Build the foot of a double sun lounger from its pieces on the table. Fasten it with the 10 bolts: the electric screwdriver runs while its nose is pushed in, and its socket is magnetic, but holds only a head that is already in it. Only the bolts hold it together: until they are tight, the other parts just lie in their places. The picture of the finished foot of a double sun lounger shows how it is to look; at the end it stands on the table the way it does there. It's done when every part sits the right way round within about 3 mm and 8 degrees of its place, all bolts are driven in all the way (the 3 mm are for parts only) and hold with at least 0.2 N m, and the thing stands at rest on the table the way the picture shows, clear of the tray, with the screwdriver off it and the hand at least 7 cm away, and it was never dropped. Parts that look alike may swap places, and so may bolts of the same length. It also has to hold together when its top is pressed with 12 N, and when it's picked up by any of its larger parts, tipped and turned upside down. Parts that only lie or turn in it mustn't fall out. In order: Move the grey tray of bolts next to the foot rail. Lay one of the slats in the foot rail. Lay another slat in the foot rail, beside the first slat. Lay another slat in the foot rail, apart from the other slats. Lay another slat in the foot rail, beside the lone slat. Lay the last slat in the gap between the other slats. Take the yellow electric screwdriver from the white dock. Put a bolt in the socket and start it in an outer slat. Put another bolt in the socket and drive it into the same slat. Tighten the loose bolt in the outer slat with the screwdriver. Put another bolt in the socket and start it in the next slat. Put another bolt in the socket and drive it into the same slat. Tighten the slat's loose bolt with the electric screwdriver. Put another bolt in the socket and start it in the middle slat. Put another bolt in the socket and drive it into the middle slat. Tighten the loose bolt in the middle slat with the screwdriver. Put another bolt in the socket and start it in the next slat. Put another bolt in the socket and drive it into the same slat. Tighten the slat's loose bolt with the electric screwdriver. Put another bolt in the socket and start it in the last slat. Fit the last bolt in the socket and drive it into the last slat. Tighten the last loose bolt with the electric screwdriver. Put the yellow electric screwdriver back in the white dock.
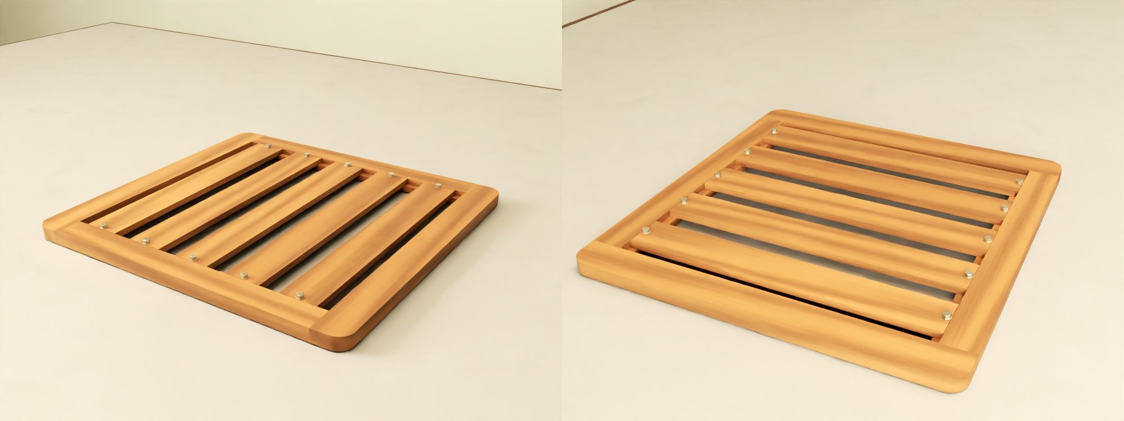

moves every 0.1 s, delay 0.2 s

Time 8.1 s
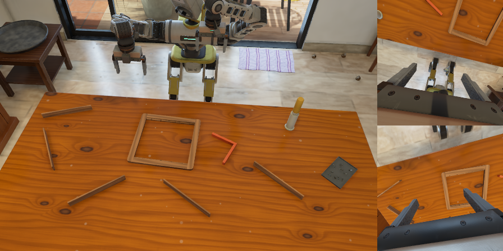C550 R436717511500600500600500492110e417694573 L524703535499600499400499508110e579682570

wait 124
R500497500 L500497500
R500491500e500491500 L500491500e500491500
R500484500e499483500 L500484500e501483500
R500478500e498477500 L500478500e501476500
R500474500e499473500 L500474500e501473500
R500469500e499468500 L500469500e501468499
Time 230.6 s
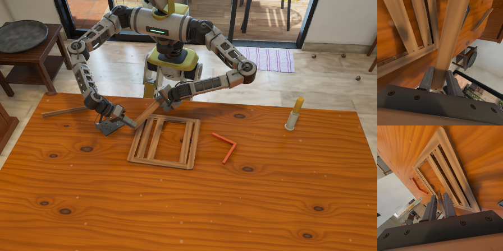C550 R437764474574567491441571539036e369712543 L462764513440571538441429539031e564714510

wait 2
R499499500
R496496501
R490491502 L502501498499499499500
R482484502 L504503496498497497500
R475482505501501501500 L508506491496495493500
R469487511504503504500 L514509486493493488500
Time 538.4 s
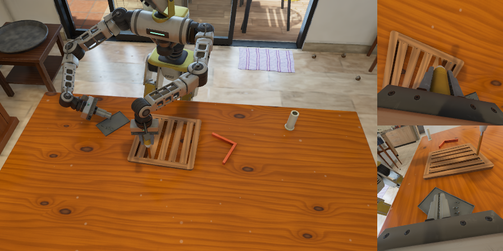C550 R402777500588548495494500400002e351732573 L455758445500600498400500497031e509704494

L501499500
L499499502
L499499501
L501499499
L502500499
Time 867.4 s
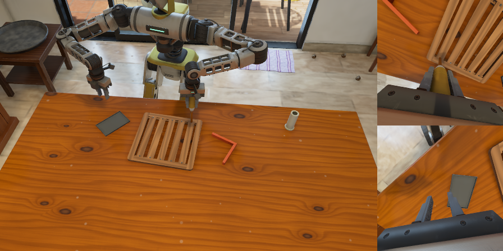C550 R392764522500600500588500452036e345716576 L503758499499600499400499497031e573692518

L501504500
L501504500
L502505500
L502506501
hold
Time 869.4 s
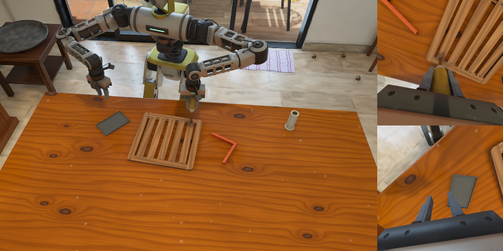C550 R392764522500600500588500452036e345716576 L503760499498600498400498497031e574693518

hold
L502504500
hold
L502505500
hold
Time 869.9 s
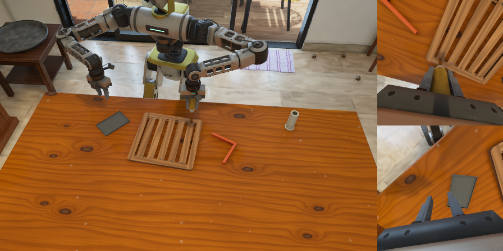C550 R392764522500600500588500452036e345716576 L504760499498600498400498497031e574693518

hold
L502504501
hold
hold
hold
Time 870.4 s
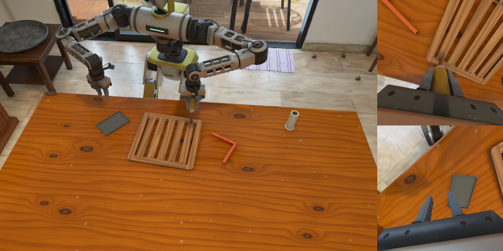C550 R392764522500600500588500452036e345716576 L503760499498600498400498496031e574693518

L502505501
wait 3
L502503501
L501499501
L501501500
L502506501
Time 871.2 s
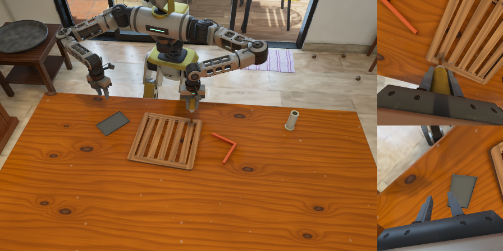C550 R392764522500600500588500452036e345716576 L503760499498600498400498496031e574693518

L502508501
L502507501
hold
hold
hold
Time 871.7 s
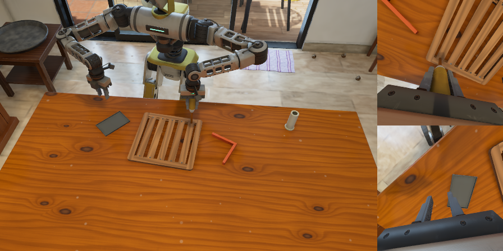C550 R392764522500600500588500452036e345716576 L503761499498600498400498496031e574693518

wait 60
L502505501
L501502501
L502500501501500500500
L505499501501501504500
L510500500502500509500
L515502500502500514500
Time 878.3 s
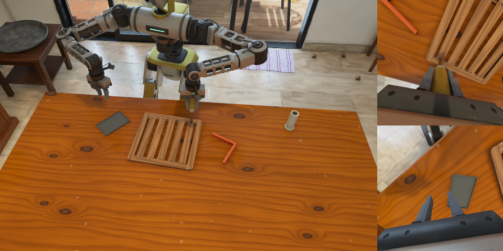C550 R392764522500600500588500452036e345716576 L503760499498600498400498497031e574693518

L518503500502500517500
L519505500502500518500
L519506500502500517500
L518506500502500516500e513515538
L514504500501500512500
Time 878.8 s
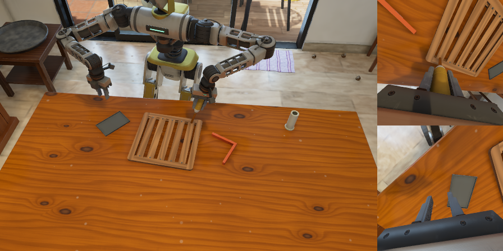C550 R392764522500600500588500452036e345716576 L511760499471596500404471497031e587700538

L508498500
L503491500501500500500
L502485499501498500500
L507482499503493499500
L514482500507485498500
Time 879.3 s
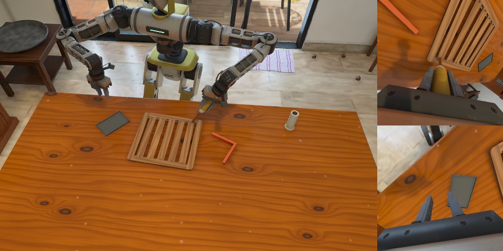C550 R392764522500600500588500452036e345717576 L517761499455589501411455496031e591704551

L520483500510479497500
L523485500512475497500
L525487500513472496500e501506511
L527487499513471496500
L527485498513470496500
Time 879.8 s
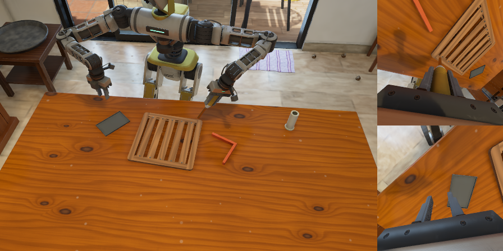C550 R392764522500600500588500452036e345717576 L525752499457590501415460464031e592705556

L527485498513470496500
L526486498512470496500
L526486499511471496500
L527485499511471496500e500503505
L527486499511470496500
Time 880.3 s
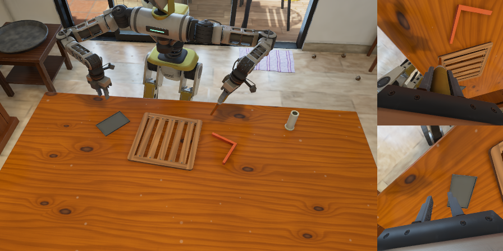C550 R392764522500600500588500452036e345717576 L539744498463593501447480418031e592706560

L526488499510469496500
L526491500510470496500
L526491500510470497500
L527492500509470497500e500501503
L528493500509469496500
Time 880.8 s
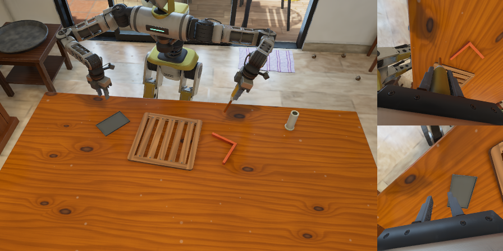C550 R392764522500600500588500452036e345716576 L555738498470595500504502400031e593706563

L528493499509469496500e501493504
L527494499508469496500e502486505
L527494499508469496500
L527493499508469496500e501484504
Re500499500 L527493498507469496500e500481504
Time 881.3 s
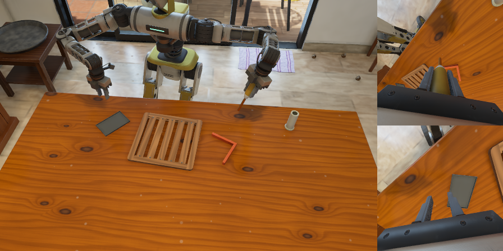C550 R392764522500600500588500452036e345716576 L569734498475597500553514417031e593704565

L527494499506469496500e500481505
Re500504500 L525494499506470496500
L526493499506470496500e499485501
L526497499506469496500
L527497499505468496500
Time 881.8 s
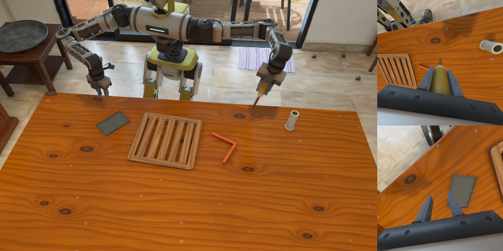C550 R392764521500600500588500452036e345716576 L583731498481598500591518461031e593697566

L526498499504469496500
L526498498504469496500
L526499498504468497500
L527500499504468497500
L528499499503468496500
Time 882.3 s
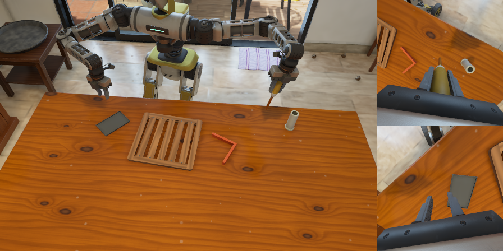C550 R392764522500600500588500452036e346716576 L598730497488599500596512525031e593691565

L528499499503468496500
L527499499502468496500
L527500500502469496500e499502493
L528499500502469496500
L527499500501469496500
